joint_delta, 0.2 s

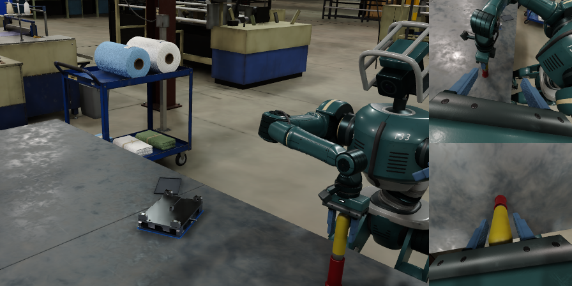R joints 100 6 -94 89 -80 87 81, 414 56 172, 0 0 -100, 2 -100 0, 52. L joints -34 103 63 112 151 -78 -49, 341 216 390, 1 -78 -63, -100 -2 0, 90. Torso joints 323. Base. Camera 1440 553 816, -68 -65 -34, -70 71 3

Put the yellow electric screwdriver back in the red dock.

R501500501500501501500500 B500500500
